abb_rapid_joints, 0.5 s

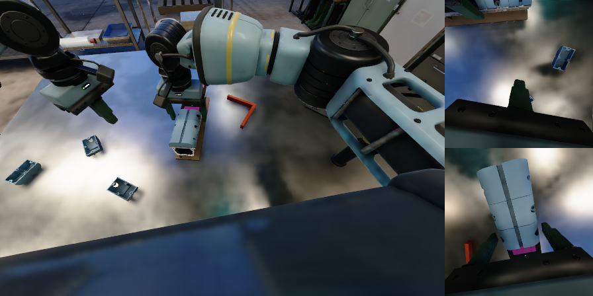R joints 125 1 -93 69 -87 88 -99, 558 40 854, 1 0 -100, 24 97 0, 92. L joints 138 46 -102 100 101 -87 -68, 530 240 912, 0 -1 -100, -86 51 -1, 0. Torso joints 329. Base. Camera 206 -11 1214, 51 -9 -85, -17 -99 0
T_ROB_R: MoveAbsJ [124.6,1.3,-93.4,68.5,-87.0,87.7,-99.3], vmax, fine, tool0;
T_ROB_R: g_MoveTo 91.8;
T_ROB_L: MoveAbsJ [138.5,45.8,-102.0,100.4,100.8,-87.5,-67.8], vmax, fine, tool0;
T_ROB_L: g_MoveTo 0.0;
Set_torso [329.0];
Set_base [0.0,0.0,0.0];

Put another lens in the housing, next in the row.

T_ROB_R: MoveAbsJ [126.7,1.4,-92.0,68.7,-85.6,89.9,-99.2], vmax, fine, tool0;
T_ROB_L: g_MoveTo 0.6;
